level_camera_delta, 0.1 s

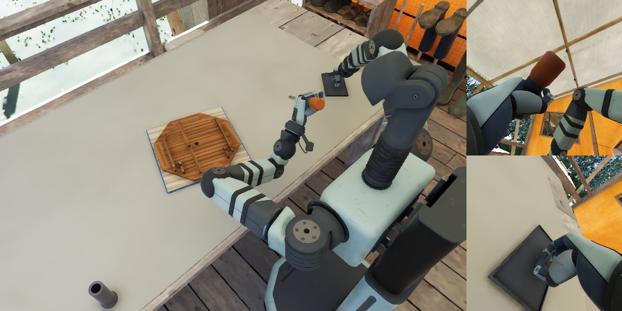R 409 976 1148, 0 100 0, 3 0 100, 0, tips 15 32 90, 16 43 92, 5 37 56, -8 35 50. L 249 699 772, 88 -25 41, 42 80 -43, 0, tips 30 -53 86, 17 -31 58, 5 -30 57, -8 -28 51. Base. Camera 994, -3 79 62, 100 4 0

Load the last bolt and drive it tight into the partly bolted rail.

R500491500t500502499i500498499m500500500r500500500 L500500500500500501501t499498499i501492489m500491491r499491494 B500500500
